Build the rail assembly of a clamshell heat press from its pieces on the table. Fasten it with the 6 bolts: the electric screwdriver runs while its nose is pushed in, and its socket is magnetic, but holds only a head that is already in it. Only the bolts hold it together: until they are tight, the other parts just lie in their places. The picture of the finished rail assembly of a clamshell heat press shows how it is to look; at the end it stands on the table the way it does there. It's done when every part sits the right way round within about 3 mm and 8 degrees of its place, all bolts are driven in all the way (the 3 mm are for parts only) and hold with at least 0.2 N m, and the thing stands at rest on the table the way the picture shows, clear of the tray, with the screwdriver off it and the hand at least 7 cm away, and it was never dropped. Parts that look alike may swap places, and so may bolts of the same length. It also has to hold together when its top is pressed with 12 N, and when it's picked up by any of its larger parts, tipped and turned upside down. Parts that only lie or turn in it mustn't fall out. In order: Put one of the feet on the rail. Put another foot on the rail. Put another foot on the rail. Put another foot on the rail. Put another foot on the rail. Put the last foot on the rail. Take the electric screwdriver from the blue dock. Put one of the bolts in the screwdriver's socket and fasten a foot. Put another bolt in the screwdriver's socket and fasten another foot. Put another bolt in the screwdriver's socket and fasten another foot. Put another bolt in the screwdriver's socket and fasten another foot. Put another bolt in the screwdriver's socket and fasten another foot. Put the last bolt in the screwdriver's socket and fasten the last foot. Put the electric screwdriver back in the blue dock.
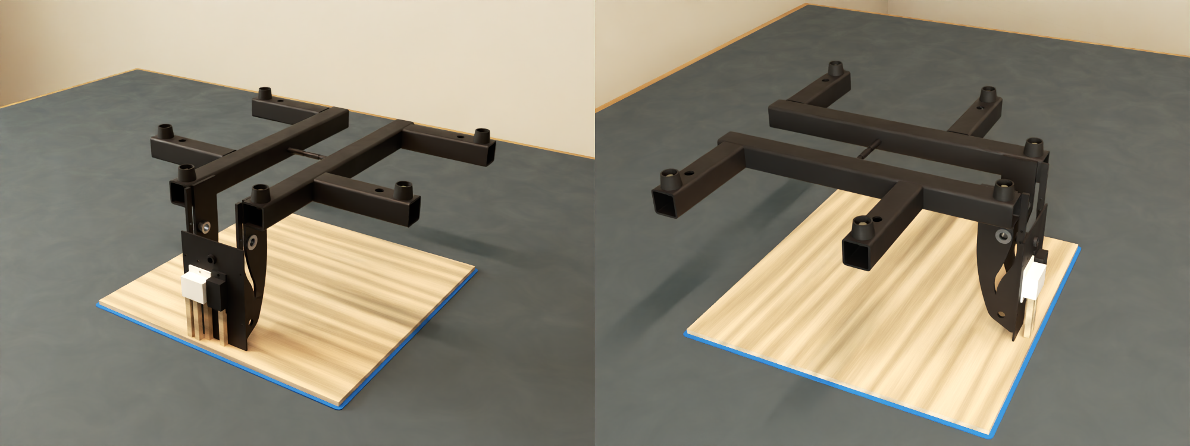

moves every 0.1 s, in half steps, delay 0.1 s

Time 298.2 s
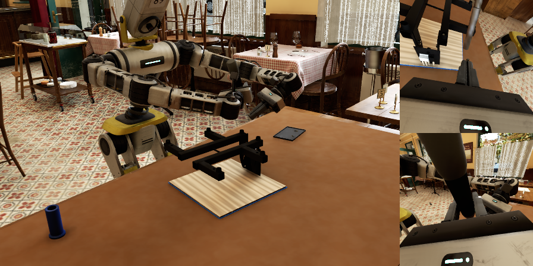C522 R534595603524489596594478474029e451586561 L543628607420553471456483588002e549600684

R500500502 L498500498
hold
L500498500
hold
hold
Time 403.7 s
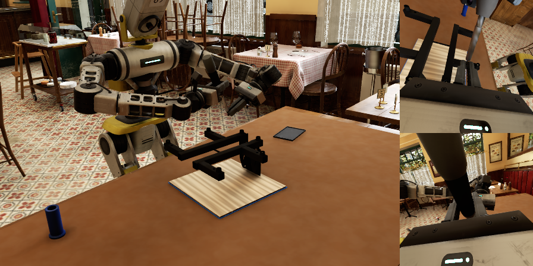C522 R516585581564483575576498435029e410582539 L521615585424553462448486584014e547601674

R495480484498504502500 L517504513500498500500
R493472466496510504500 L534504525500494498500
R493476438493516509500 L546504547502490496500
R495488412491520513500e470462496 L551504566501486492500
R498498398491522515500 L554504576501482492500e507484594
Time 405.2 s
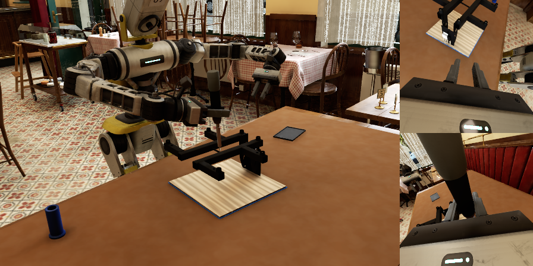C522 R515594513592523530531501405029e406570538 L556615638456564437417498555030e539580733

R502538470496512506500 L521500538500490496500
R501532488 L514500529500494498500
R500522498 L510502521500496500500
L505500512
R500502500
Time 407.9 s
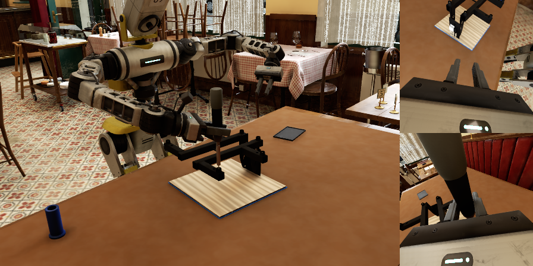C522 R515602509593526525526500403029e407573538 L559615646461564434414500550030e535573737

hold
hold
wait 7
R500500500
R500502500
R500502500
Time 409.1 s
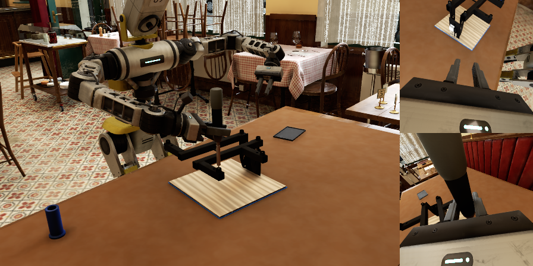C522 R515602509593526525526500403029e408573538 L559615646461564434414500550030e535573737

R500502500
R500502500
R500502502
hold
hold
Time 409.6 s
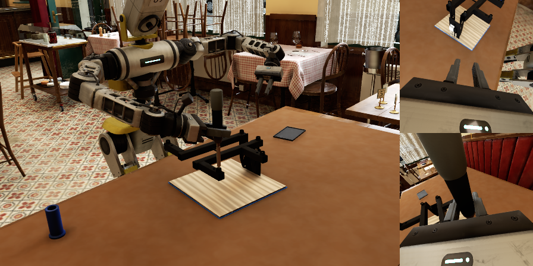C522 R515603510593526525526500403029e408574538 L559615646461564434414500550030e535573737

hold
hold
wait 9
R500500500e504492500
R500502500 Le500500500
R498504500
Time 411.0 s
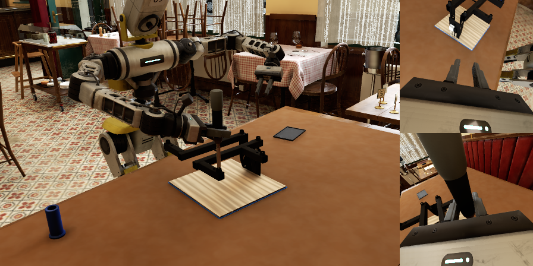C522 R515603509593526525526500403029e408573538 L559615645461564434414500550030e535572737

R498506500
R500498500500500500500
R500502500
hold
R500502500
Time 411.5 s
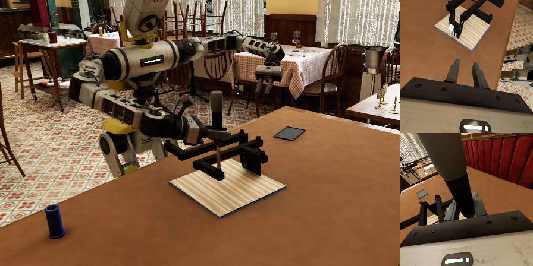C522 R515605509593526525526500403029e408574538 L559615646461564434414500550030e535573737

hold
R500500500
hold
hold
R500500500
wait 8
R500502500
R500506500
R500510500
R500512500
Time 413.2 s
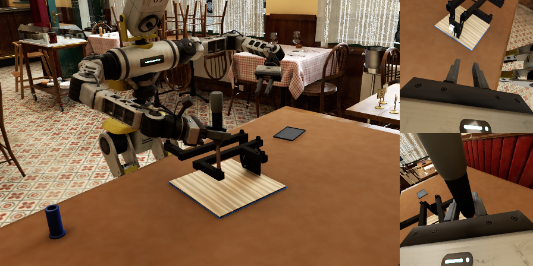C522 R515605509593526525526500403029e408575538 L559615646461564434414500550030e535573737

R500512500
hold
hold
hold
hold
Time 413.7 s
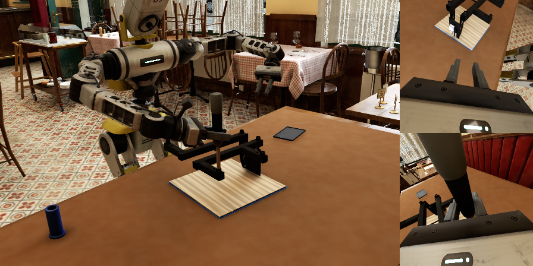C522 R515605509593526525526500403029e408575538 L559615646461564434414500550030e535573737

R500510500
hold
hold
R502510500
hold
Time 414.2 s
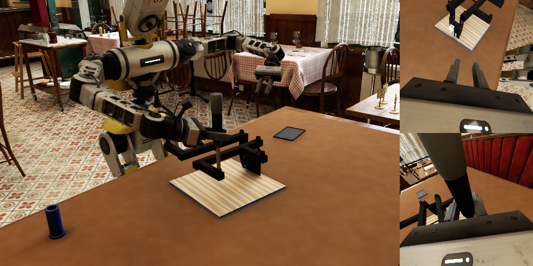C522 R515606509593526525526500403029e408575538 L559615646461564434414500550030e535573737

R500510500
R500510500
hold
hold
hold
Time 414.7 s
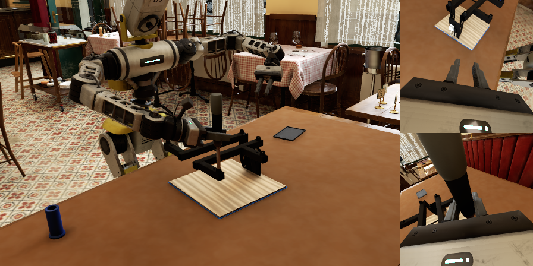C522 R515606509593526525526500403029e408575538 L559615646461564434414500550030e535573737

hold
R500510500
hold
R500510500
hold
